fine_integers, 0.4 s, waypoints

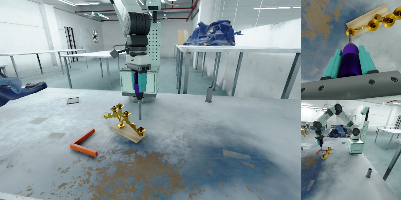R 496 103 240, 0 0 -100, -70 -71 0, 36. Camera 1032 231 401, -92 -14 -36, -15 99 0
49555,10265,24017,-29043,11887,-25,3579

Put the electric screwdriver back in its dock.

49554,10264,24718,-29048,11890,-29,2583
